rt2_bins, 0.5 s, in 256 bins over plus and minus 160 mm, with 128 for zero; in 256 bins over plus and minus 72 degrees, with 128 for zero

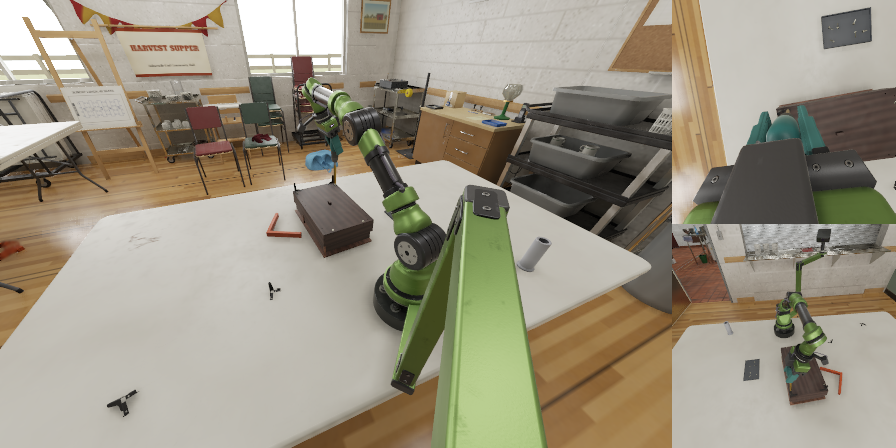R 382 -391 256, -25 -29 -92, -77 64 1, 39. Camera 16 421 561, 33 -73 -60, -91 -41 0

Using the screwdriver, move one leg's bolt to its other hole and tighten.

0 128 128 124 128 128 128 178
